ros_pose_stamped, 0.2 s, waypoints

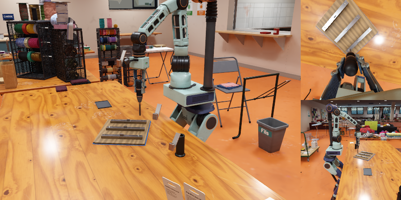R 341 75 216, 1 -1 -100, 50 -87 1, 35. Base. Camera 881 1400 620, -39 -86 -31, -91 42 -2
pose: {position: {x: 0.3414, y: 0.0753, z: 0.2164}, orientation: {x: 0.966, y: 0.259, z: 0.005, w: 0.005}}
gripper: {position: 0.0351}
base: {forward: 0.0000, left: 0.0000, turn_left: 0.000}

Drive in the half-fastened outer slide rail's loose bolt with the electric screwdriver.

pose: {position: {x: 0.3799, y: 0.0535, z: 0.2174}, orientation: {x: 0.966, y: 0.259, z: 0.005, w: 0.006}}
gripper: {position: 0.0255}
base: {forward: 0.0000, left: -0.0003, turn_left: 0.000}
